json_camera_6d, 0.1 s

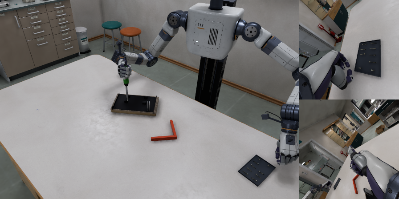R -80 -155 1215, 84 33 -43, -54 48 -69, 0, tips 54 100 78, 22 36 68, 6 34 71, -11 38 76, -29 47 79. L 564 271 1005, 0 81 59, 22 -57 79, 1, tips 18 -35 106, 18 -59 108, 6 -44 74, -10 -40 66, -21 -39 60. Base. Camera 856, 0 -81 -59
{"right": {"position": [-0.080, -0.155, 1.215], "rotation": [0.023, -0.812, -0.583, -0.540, 0.481, -0.690], "gripper": 0.000, "thumb": [0.054, 0.100, 0.078], "index": [0.022, 0.036, 0.068], "middle": [0.006, 0.034, 0.071], "ring": [-0.011, 0.038, 0.076], "little": [-0.029, 0.047, 0.079]}, "left": {"position": [0.564, 0.271, 1.005], "rotation": [-0.974, -0.135, 0.179, 0.225, -0.571, 0.789], "gripper": 0.001, "thumb": [0.018, -0.035, 0.106], "index": [0.018, -0.059, 0.108], "middle": [0.006, -0.044, 0.074], "ring": [-0.010, -0.040, 0.066], "little": [-0.021, -0.039, 0.060]}, "base": [0.000, 0.000, 0.000]}

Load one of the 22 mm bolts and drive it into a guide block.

{"right": {"position": [-0.080, -0.157, 1.216], "rotation": [0.019, -0.812, -0.584, -0.541, 0.483, -0.689], "gripper": 0.000, "thumb": [0.054, 0.100, 0.078], "index": [0.022, 0.038, 0.066], "middle": [0.006, 0.036, 0.068], "ring": [-0.011, 0.039, 0.073], "little": [-0.028, 0.048, 0.078]}, "left": {"position": [0.564, 0.270, 1.005], "rotation": [-0.974, -0.136, 0.180, 0.225, -0.571, 0.789], "gripper": 0.001, "thumb": [0.018, -0.036, 0.107], "index": [0.018, -0.059, 0.108], "middle": [0.006, -0.044, 0.074], "ring": [-0.010, -0.040, 0.066], "little": [-0.021, -0.039, 0.060]}, "base": [0.000, 0.000, 0.000]}
